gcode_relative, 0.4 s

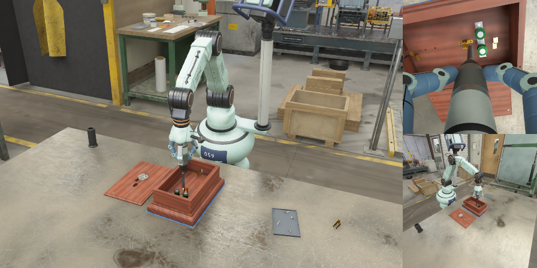R 498 47 198, -3 1 -100, 74 -67 -2, 30, tips 0 -24 144, 21 13 144, -18 9 143. Base. Camera 1561 565 907, -82 -34 -45, -39 92 2

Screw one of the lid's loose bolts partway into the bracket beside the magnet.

G91 G1 X-0.5 Y2.5 Z-8.1 A0.4 B-0.5 C0.0 S14.6
M100 (middle) -0.1 0.9 0.0
